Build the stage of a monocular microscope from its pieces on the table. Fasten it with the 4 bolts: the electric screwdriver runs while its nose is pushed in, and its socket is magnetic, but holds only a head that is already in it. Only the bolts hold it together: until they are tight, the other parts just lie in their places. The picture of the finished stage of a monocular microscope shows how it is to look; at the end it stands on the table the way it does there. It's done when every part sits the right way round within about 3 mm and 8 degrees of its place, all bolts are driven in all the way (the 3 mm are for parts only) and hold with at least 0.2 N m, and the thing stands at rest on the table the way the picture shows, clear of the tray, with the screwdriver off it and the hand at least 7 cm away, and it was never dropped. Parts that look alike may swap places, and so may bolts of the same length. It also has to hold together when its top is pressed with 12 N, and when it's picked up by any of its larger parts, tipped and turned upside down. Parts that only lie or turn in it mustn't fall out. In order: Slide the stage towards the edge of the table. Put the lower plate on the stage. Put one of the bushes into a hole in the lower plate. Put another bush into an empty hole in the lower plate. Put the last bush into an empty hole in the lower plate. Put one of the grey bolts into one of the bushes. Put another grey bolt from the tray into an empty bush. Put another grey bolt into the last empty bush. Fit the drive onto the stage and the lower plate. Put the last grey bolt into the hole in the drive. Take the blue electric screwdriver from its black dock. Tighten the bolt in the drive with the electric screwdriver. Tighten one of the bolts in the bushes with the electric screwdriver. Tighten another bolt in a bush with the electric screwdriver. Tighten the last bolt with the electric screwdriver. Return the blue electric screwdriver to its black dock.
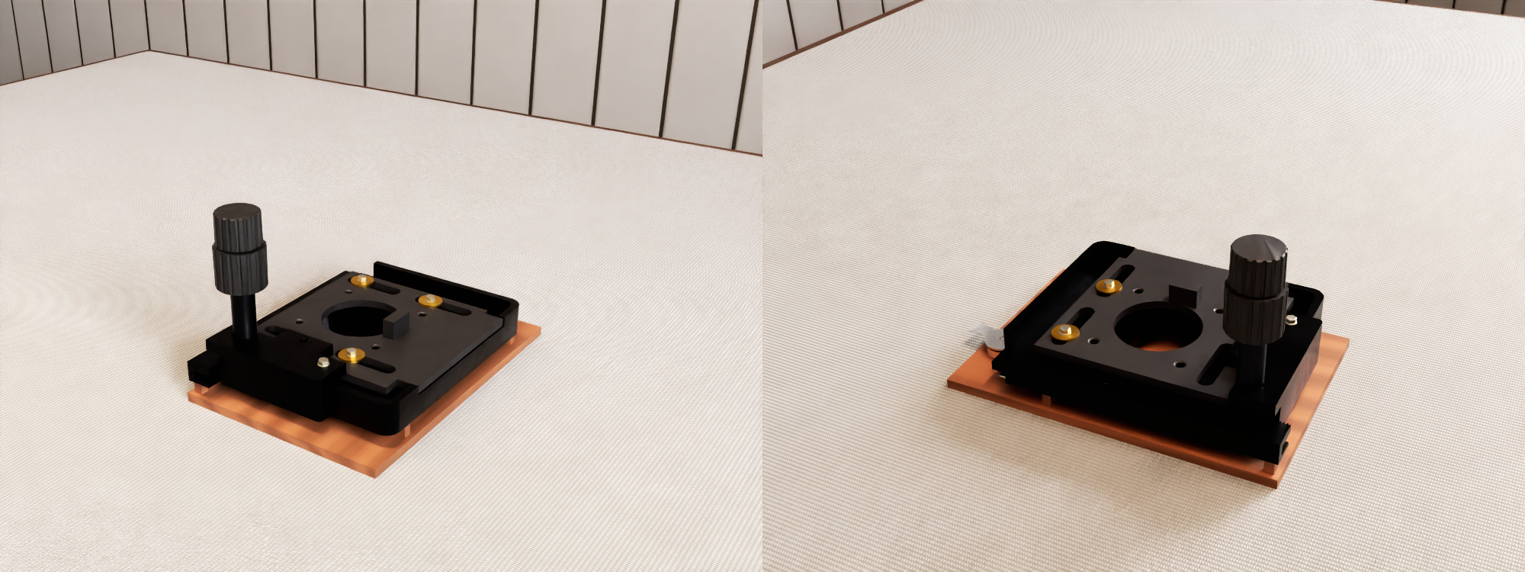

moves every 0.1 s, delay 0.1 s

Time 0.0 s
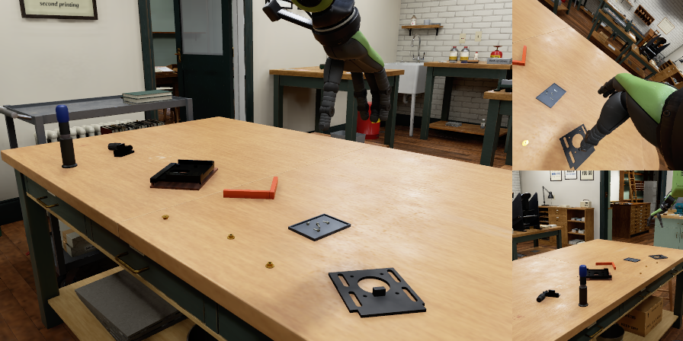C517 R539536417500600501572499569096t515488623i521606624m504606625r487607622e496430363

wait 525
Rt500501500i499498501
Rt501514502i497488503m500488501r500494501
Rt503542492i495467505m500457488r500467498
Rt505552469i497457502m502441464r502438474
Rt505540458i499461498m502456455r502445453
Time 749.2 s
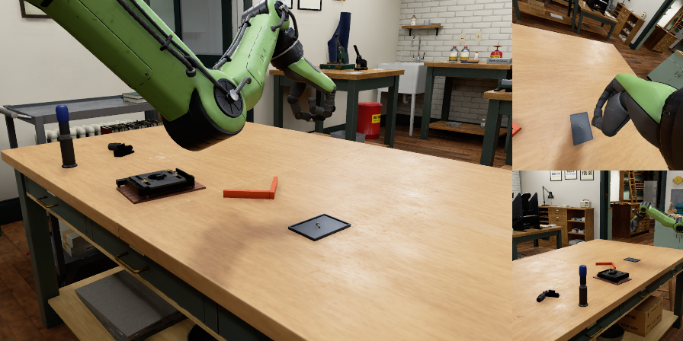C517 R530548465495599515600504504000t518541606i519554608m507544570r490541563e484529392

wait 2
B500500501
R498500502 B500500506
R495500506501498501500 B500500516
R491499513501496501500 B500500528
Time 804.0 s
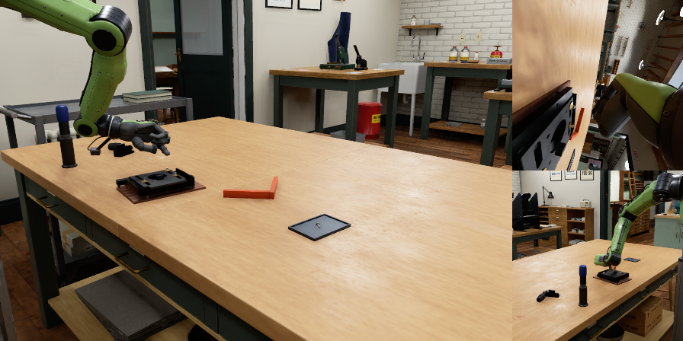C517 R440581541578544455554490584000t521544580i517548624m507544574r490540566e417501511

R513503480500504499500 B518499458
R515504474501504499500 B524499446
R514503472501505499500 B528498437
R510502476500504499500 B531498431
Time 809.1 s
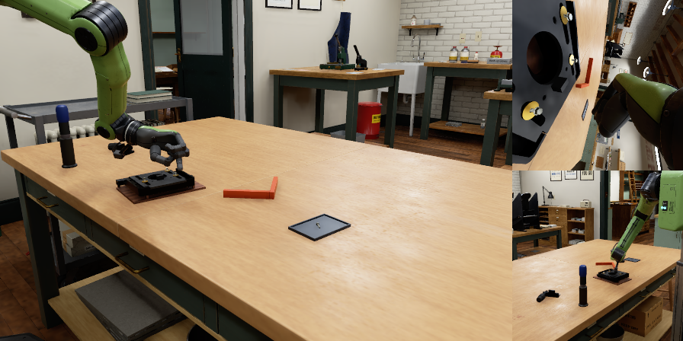C517 R455582512552548429583491555000t521544580i517548624m507544574r490540566e420500491

R497501549506492505500
R492500548506494505500
R487499546505496505500
R482499545505498505500
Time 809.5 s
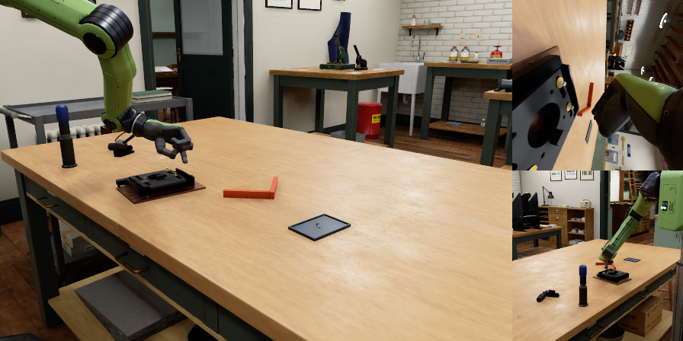C517 R452583536554559440578493563000t521544580i517548624m507544574r490540566e420503498

R478499544505500505500
R475500543505502506500
R473500541505502507500
R472501539505502508500
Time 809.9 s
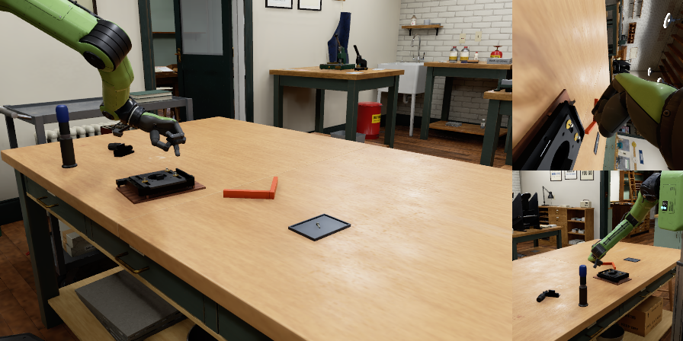C517 R441583554547567443579495561000t521544580i517548624m507544574r490540566e415513505

R471501539505501508500
R471501541505500509500
R472502542505499510500
R473503543506499510500
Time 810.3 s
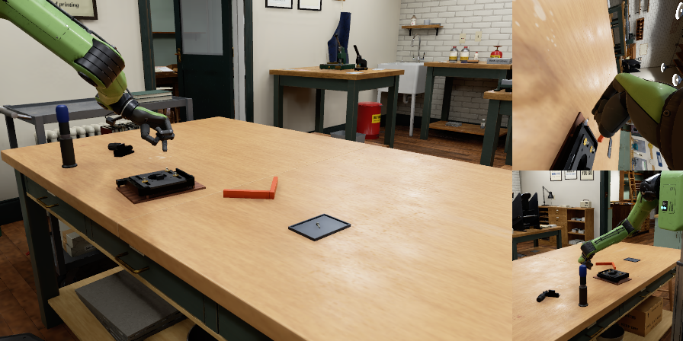C517 R430584569539576447580501560000t521544580i517548624m507544574r490540566e407523513

R474502543507498510500
R476501543507496509500
R477500544508495509500
R478500545509494508500
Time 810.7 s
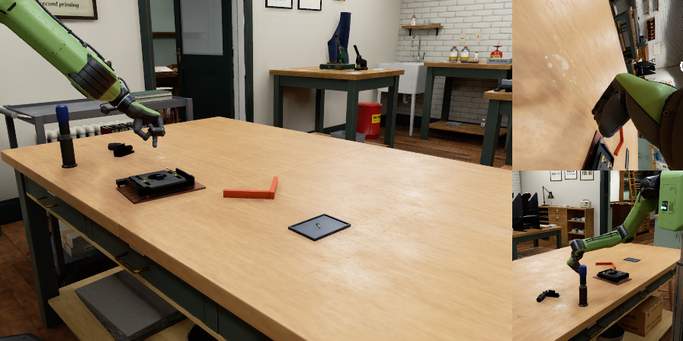C517 R419585588529585456577506563000t521544580i517548624m507544574r490540566e399529523

R480500546509493508500
R483501546510493507500
R485502546511492507500
R485502546513492506500
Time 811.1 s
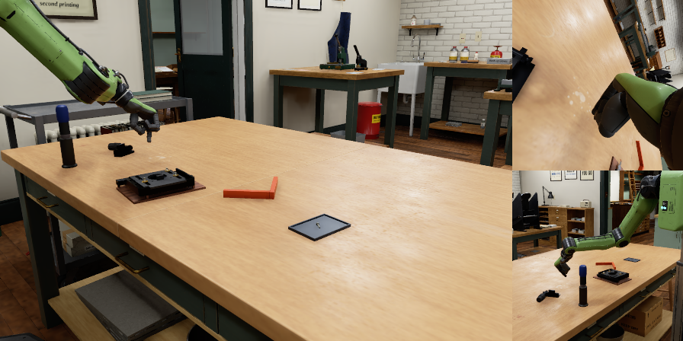C517 R411586608523593471570506571000t521544580i517548624m507544574r490540566e392532532

R486501546513491506500
R484502545514491506500
R481503544514490506500
R475505539513490506500
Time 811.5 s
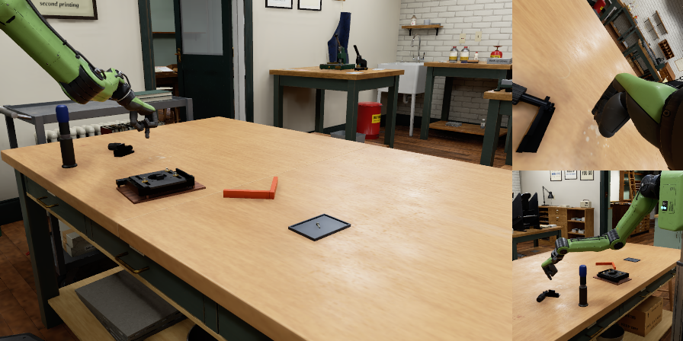C517 R402587631515599494558496581000t521544580i517548624m507544574r490540566e385533540

R469508534510491506500
R462509526506493507500
R456506519502494507500
R456503511500495506500
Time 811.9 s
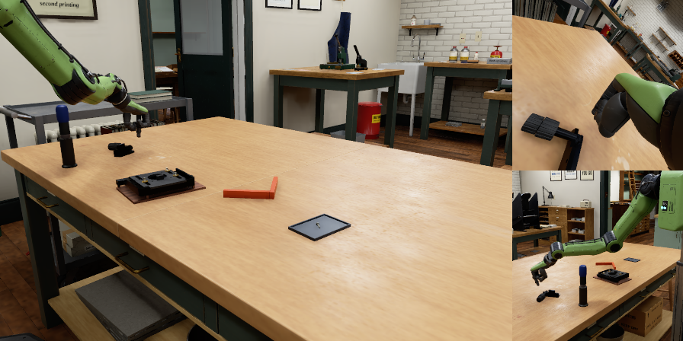C517 R389590643507600504550493586000t521544580i517548624m507544574r490540566e375535546

R463502505498496505500
R473501502497498503500
R483500501498499502500
R490500500
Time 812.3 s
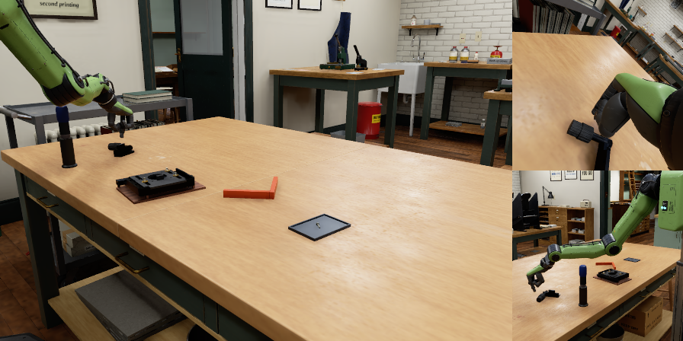C517 R375590645501600501546499589000t521544580i517548624m507544574r490540566e369536549

hold
R499500500499500500500
hold
hold
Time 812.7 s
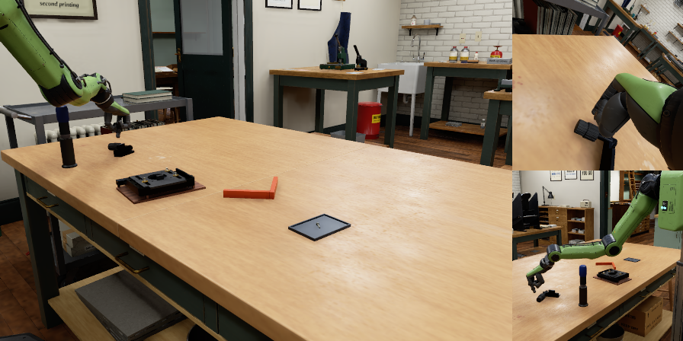C517 R373590645500600500546500589000t521544580i517548624m507544574r490540566e368536549

hold
hold
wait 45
R500504500
R501510500501498500500
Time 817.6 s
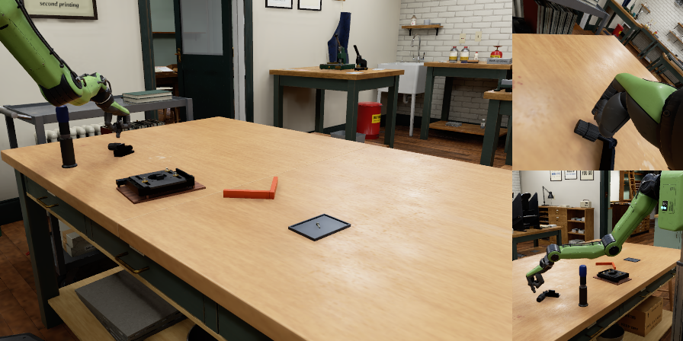C517 R373591645500600500546500589000t521544580i517548624m507544574r490540566e368536549

R501514500
R501514500500498500500
R500511500500498500500
R500509500
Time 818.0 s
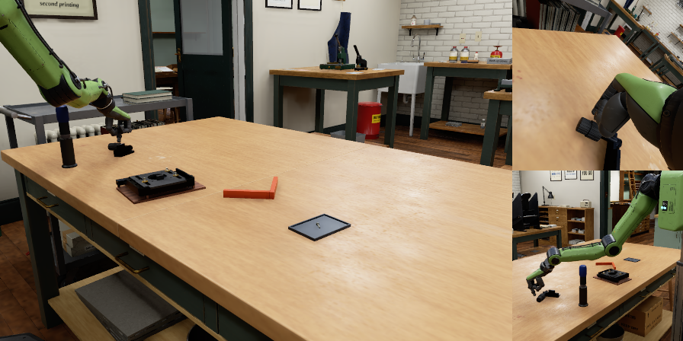C517 R374596645500600501544499590000t521544580i517548624m507544574r490540566e367536549

R499506497500499500500
R497502494
R495500490500499500500
R494499488500499500500
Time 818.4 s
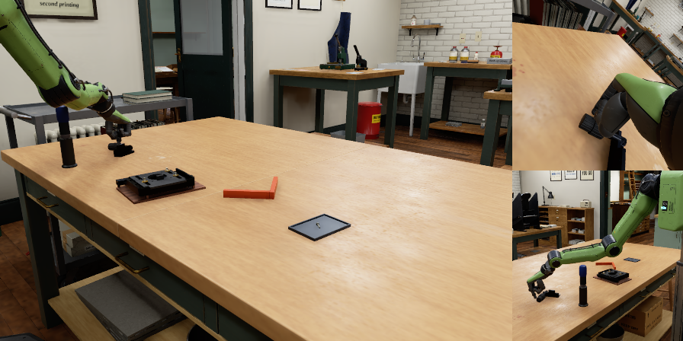C517 R373598643500600501542499591000t521544580i517548625m507544574r490540566e367537547

R493500487500499500500
R493501487500498500500
R494501486
R495500485
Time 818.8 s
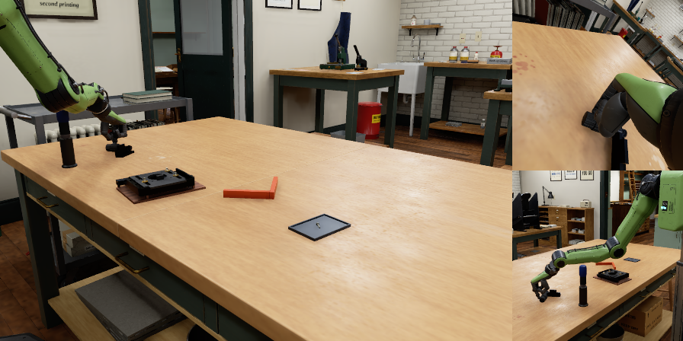C517 R370598638500600501540499592000t521544580i517549625m507544574r490540566e369540541

R496500486500499500500i500498499
R496500487
R497500486i500497499
R498500486i500501500
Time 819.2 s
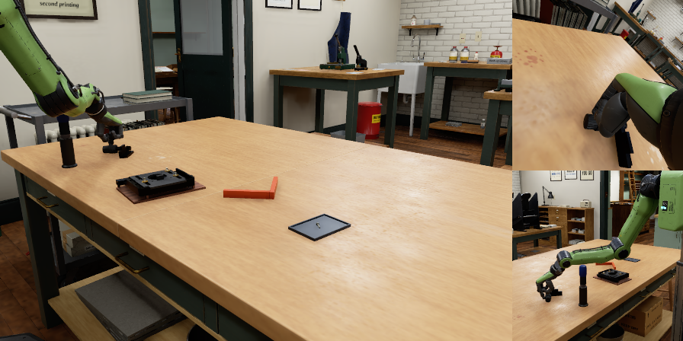C517 R369598633500600501539499592000t521544580i517548624m507544574r490540566e371542535

R499501485i499500500
R499501485i500499500
R500500485i500501500
R501500486i500498499
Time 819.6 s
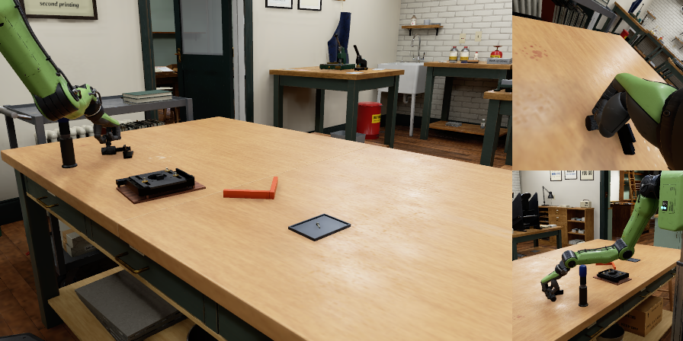C517 R368598626500600501539499592000t521544580i517549625m507544574r490540566e373543529

R501501486499501500500i500497499
R502500487i500499500
R504500487500502500500
R505500488500502500500i500501500
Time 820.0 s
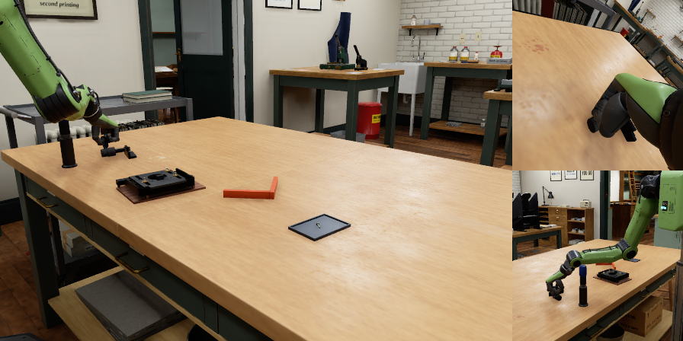C517 R370598620500600501541499591000t521544580i518546624m507544574r490540566e376543524

R506500487500502500500
R507500487500502500500
R508501488500503500500
R508501488500503500500
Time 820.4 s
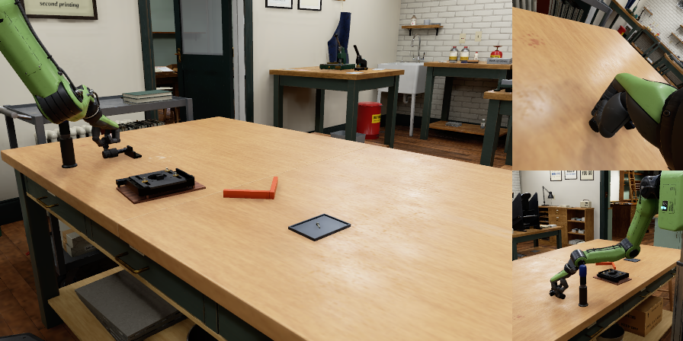C517 R373598615500600501544499590000t521544580i518545623m507544574r490540566e380542520

R509501489500503500500
R510500489500503500500i499503501
R511499491500504500500
R511500491500505500500i499504501
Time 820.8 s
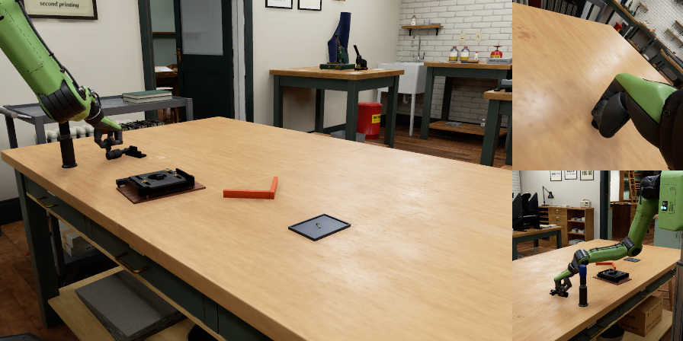C517 R376598611500600501548499588000t521544580i518545624m507544574r490540566e384541516

R512500492500505500500i499504501
R512500492500505500500i499505502
R512500492500505500500
R513500493500505500500i499505502
